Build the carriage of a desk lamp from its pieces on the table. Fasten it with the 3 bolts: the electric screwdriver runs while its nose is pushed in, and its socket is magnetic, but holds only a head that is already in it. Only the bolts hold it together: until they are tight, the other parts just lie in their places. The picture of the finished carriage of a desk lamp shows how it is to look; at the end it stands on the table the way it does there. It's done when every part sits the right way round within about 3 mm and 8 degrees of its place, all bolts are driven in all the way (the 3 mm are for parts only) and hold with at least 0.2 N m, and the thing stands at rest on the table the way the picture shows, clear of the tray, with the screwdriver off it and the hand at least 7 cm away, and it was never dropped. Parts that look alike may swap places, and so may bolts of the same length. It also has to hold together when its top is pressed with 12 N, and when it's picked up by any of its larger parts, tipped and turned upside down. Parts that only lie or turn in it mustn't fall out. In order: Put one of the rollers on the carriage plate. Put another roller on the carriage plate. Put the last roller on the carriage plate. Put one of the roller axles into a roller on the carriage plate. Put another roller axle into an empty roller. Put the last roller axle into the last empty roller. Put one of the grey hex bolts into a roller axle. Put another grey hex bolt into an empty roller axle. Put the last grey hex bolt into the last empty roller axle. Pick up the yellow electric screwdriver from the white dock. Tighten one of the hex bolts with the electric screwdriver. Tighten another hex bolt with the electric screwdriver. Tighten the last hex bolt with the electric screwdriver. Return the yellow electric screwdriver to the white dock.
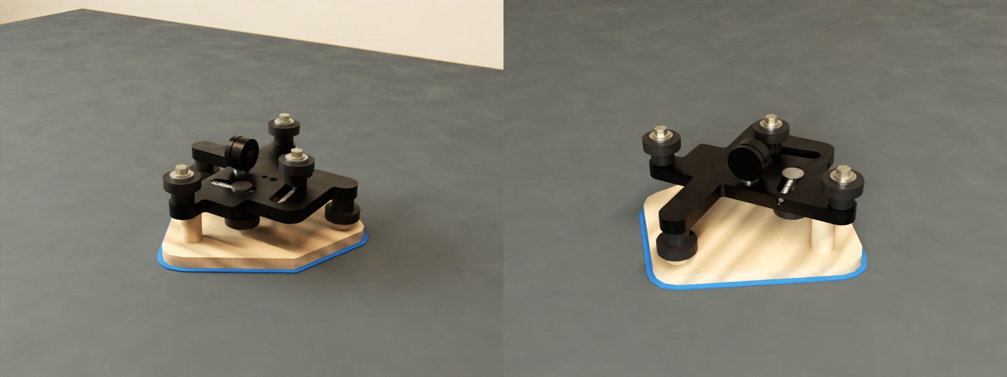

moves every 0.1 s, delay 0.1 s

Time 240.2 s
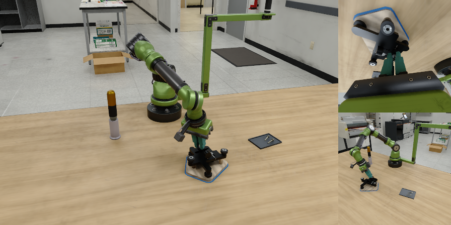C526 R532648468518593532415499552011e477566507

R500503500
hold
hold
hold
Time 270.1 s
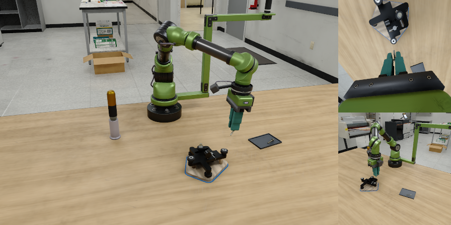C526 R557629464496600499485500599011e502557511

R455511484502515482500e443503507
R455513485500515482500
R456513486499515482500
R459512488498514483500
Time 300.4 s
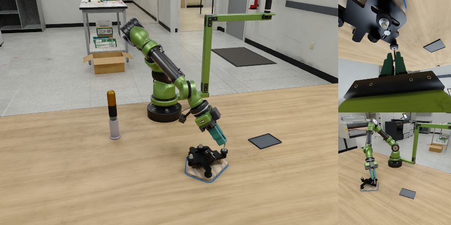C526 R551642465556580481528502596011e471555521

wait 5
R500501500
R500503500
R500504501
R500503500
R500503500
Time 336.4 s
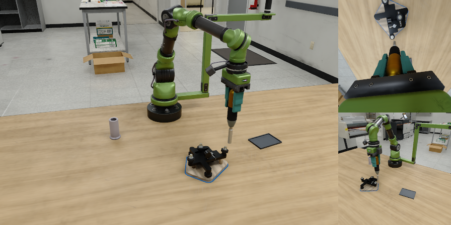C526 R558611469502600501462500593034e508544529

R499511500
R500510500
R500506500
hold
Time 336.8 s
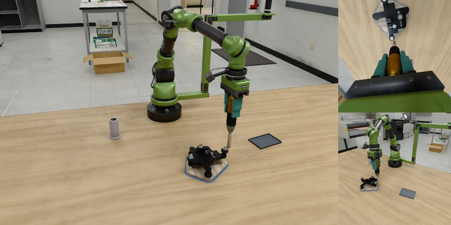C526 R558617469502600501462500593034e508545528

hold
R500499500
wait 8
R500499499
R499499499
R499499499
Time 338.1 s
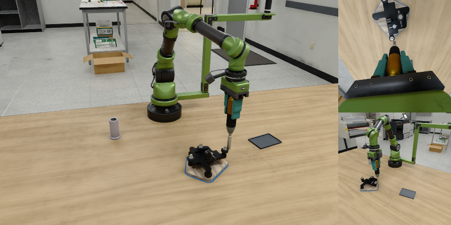C526 R558617468502600501462500593034e508545527

R499499499
R498499499
hold
R499499499
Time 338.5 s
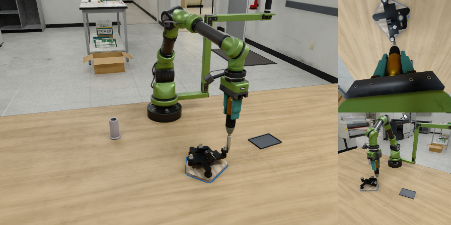C526 R557617468502600501462500593034e508545527

R499499499
R498499499
hold
R498498498
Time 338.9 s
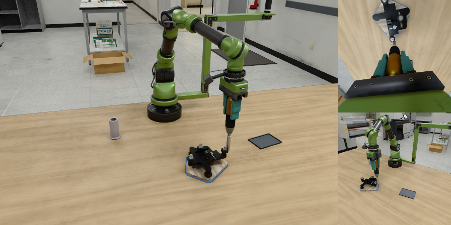C526 R557617468502600501462500593034e508545527

hold
hold
hold
hold
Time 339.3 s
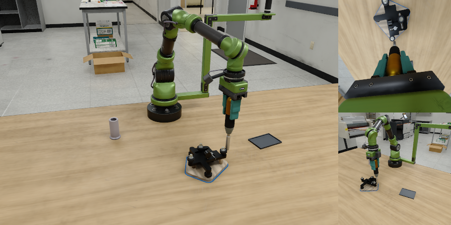C526 R556617467502600501462500593034e508545527

hold
hold
hold
hold
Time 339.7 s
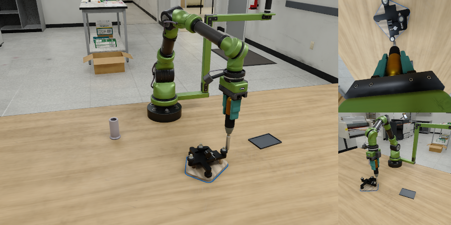C526 R556617467502600501462500593034e508545527

R501499501
R501494501
R501488501
R502483502
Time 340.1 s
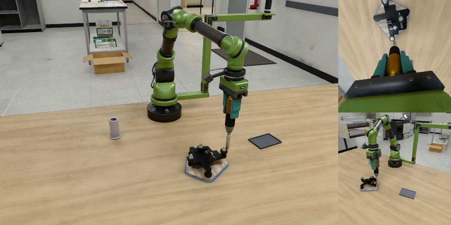C526 R556616468502600501462500593034e508545527

R503482503
R500485500
R496490494
R494494491
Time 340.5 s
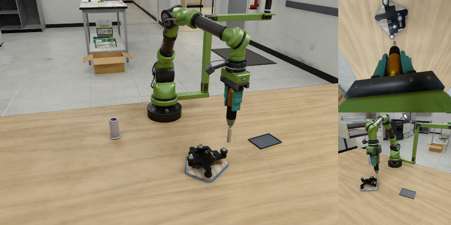C526 R557609468502600501462500593034e508544529

R494496491
R495497494
hold
hold
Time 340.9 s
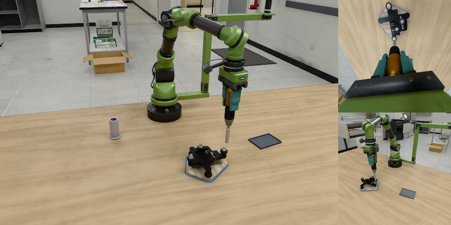C526 R555608465502600501462500593034e508545527

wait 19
R499501499
R498503499
R497504499
R497503499
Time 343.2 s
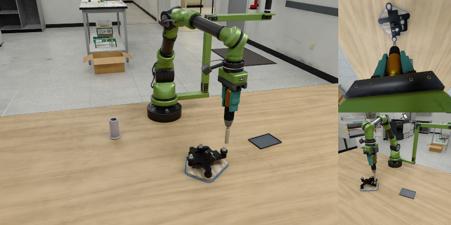C526 R554609464502600501462500593034e507545527

R497503499
R497504499
R498504500
R499502500
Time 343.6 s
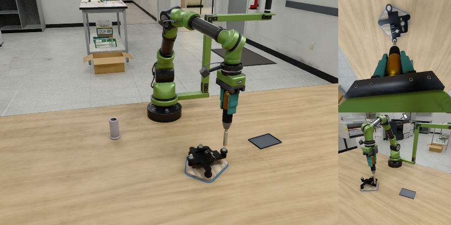C526 R553611464502600501462500593034e507545527

R500500500
hold
hold
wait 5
R500501500
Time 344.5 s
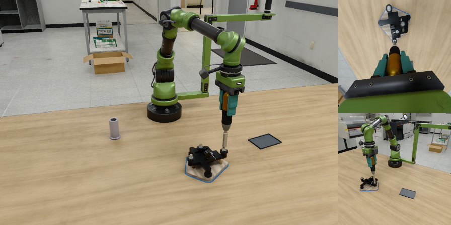C526 R552612464502600501462500593034e507545527

R500504500
R500505500
R500506501
R501506501
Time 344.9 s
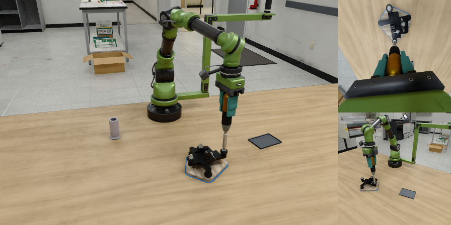C526 R552613464502600500462500593034e507545527

R501504500
hold
R502504500
hold
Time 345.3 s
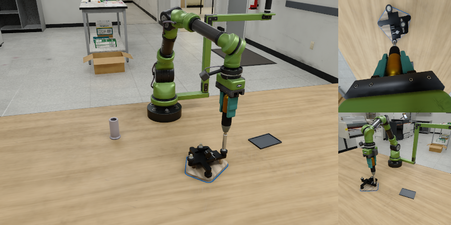C526 R553614464502600501462500593034e507546526

R500503500
hold
R500503500
hold
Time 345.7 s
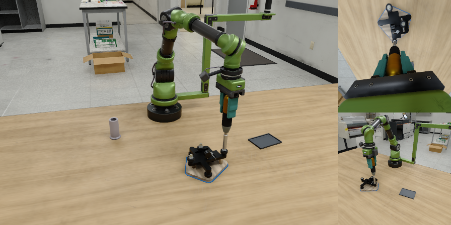C526 R553614464501600501462500593034e507546526

hold
hold
hold
Re504499503
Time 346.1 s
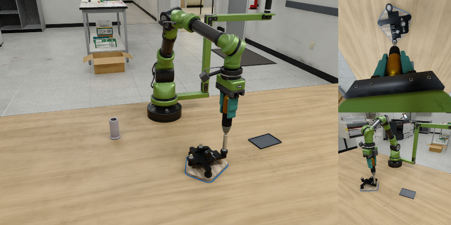C526 R553614464501600501462500593034e507546526

hold
R500503501
hold
R500503500
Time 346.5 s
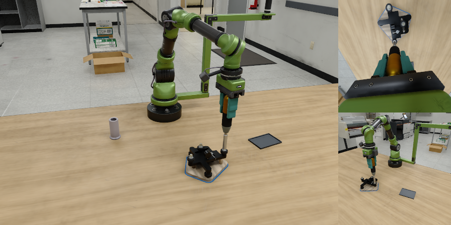C526 R553614464502600501462500593034e508545527

R500504500
hold
hold
hold
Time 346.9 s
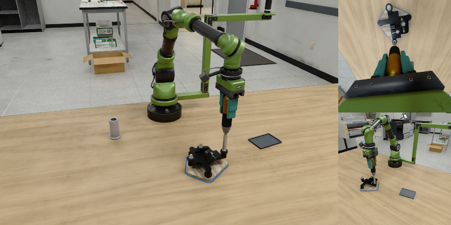C526 R553614464502600501462500593034e508545527

hold
hold
hold
hold
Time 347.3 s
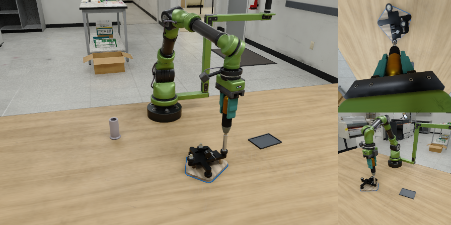C526 R553614464502600501462500593034e508545527

R500503500
hold
R500504500
hold
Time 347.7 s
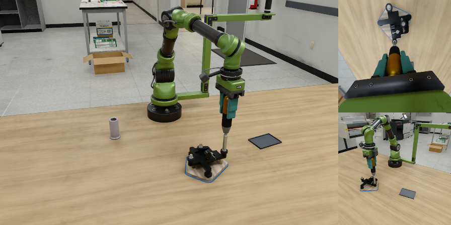C526 R553614464502600501462500593034e508545527

hold
hold
R500504500
hold
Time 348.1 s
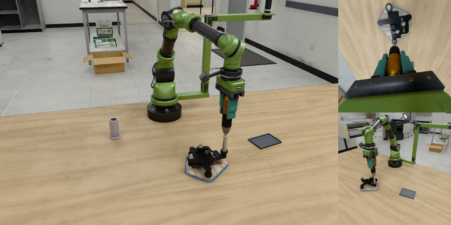C526 R553615464502600501462500593034e508545527

hold
hold
hold
R500504500
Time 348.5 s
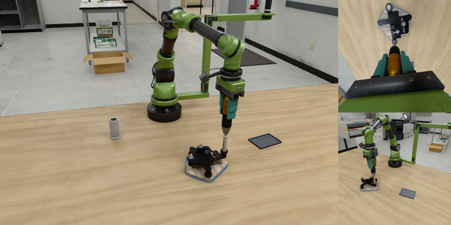C526 R553615464502600501462500593034e508545527

hold
hold
hold
hold
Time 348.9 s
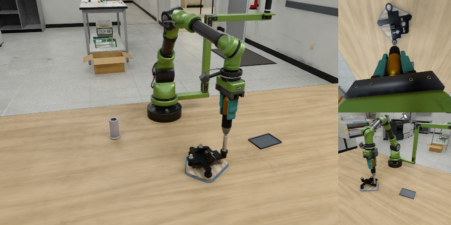C526 R553615464501600501462500593034e508545527

hold
hold
hold
hold
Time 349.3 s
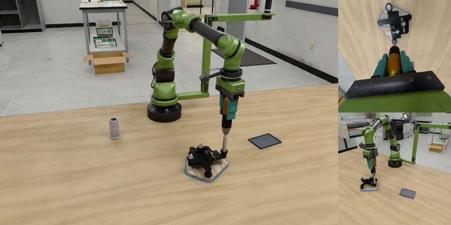C526 R553615464502600501462500593034e508545527

R500503500e504499502
hold
hold
R500504500
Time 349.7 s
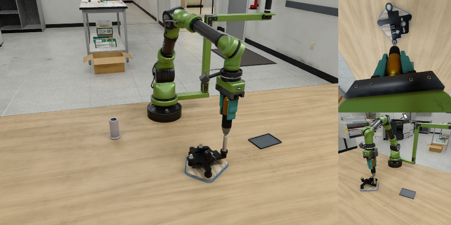C526 R553615464501600501461500592034e509545527

hold
hold
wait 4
R500501500
R500496500
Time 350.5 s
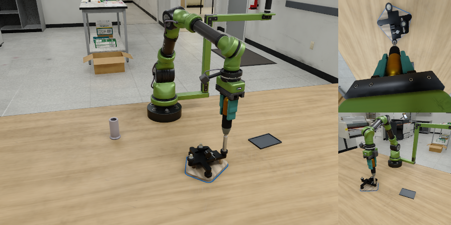C526 R553616464501600501462500593034e509545527

R499490501
R497481502
R488479505
R473487509499500501500
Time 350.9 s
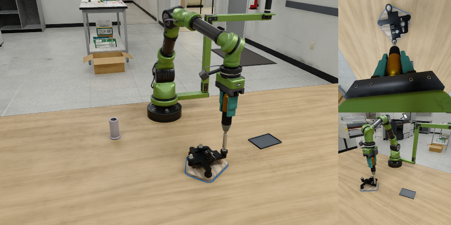C526 R552611464502600501462500593034e509544529

R465495512
R467498510500500501500
R475499507
R484499505
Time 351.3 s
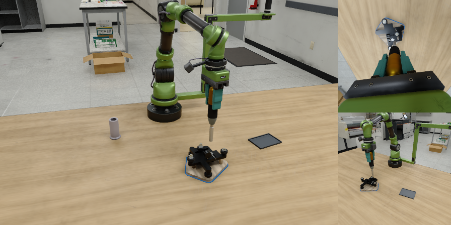C526 R539608469501600500462500593034e504540538

R491498503
hold
hold
hold
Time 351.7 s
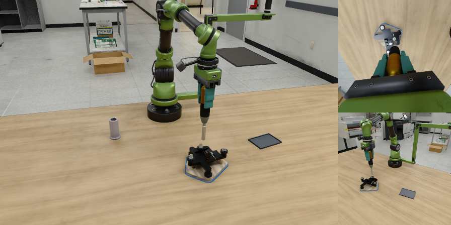C526 R534608470501600500462500593034e502539540

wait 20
R498502500
R497505498
R496506498
R495506498
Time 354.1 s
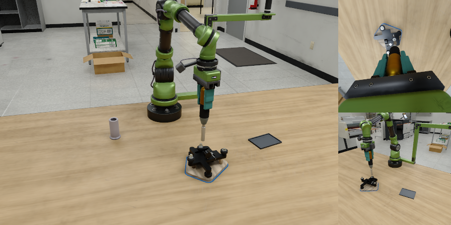C526 R534609470501600500462500593034e502539540

R496505499
R499503500
hold
hold
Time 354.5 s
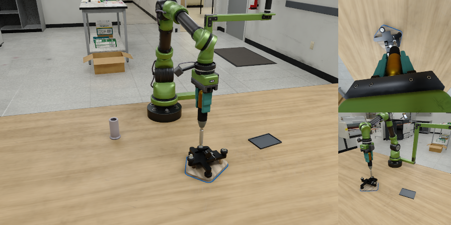C526 R532612469501600500462500593034e502539539

hold
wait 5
R500501500
R500503500
R500504500
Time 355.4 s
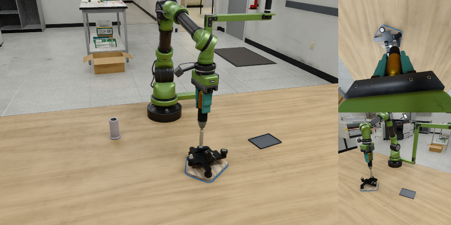C526 R532612469501600500462500593034e502539539

R500506500
hold
hold
hold
